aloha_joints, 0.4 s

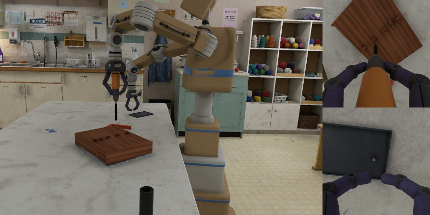R joints 80 18 -127 40 -55 26 67, 474 -341 31, -6 4 -100, 58 82 0, 13, tips 0 -15 130, 0 15 131. L joints 116 35 -112 97 -80 19 -21, 418 285 273, 1 -2 -100, 99 17 0, 23, tips 0 19 145, 0 -21 145. Torso joints 547. Base. Camera 61 1543 506, 11 -97 -23, -99 -12 3
[2.016, 0.614, -1.948, 1.684, -1.393, 0.332, -0.363, 0.18, 0.000, 0.019, 0.145, 0.000, -0.021, 0.145, 1.397, 0.322, -2.224, 0.695, -0.966, 0.455, 1.169, 0.11, 0.000, -0.015, 0.130, 0.000, 0.015, 0.131, 0.547, 0.000, 0.000, 0.000]

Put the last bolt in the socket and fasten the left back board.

[2.018, 0.614, -1.947, 1.684, -1.395, 0.333, -0.363, 0.06, 0.000, -0.009, 0.131, 0.000, 0.020, 0.121, 1.414, 0.346, -2.239, 0.768, -0.934, 0.427, 1.070, 0.11, 0.000, -0.015, 0.130, 0.000, 0.015, 0.131, 0.547, 0.000, 0.000, 0.000]
